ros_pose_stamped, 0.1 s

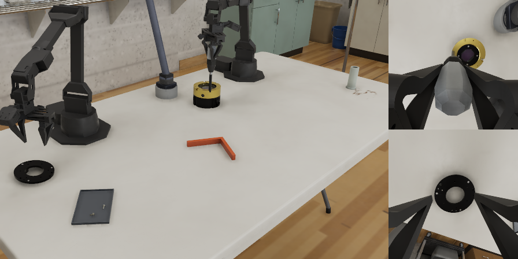R 196 -700 101, 0 0 -100, 86 51 0, 66. L 227 42 218, 1 -3 -100, -92 40 -3, 33. Camera 1310 -1138 703, -63 63 -45, 70 71 2
right_pose: {position: {x: 0.1964, y: -0.7001, z: 0.1006}, orientation: {x: 0.494, y: 0.869, z: 0.001, w: 0.002}}
right_gripper: {position: 0.0660}
left_pose: {position: {x: 0.2269, y: 0.0416, z: 0.2178}, orientation: {x: 0.548, y: -0.836, z: 0.016, w: 0.002}}
left_gripper: {position: 0.0331}

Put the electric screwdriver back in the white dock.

left_pose: {position: {x: 0.2268, y: 0.0417, z: 0.2191}, orientation: {x: 0.548, y: -0.836, z: 0.016, w: 0.002}}
left_gripper: {position: 0.0287}
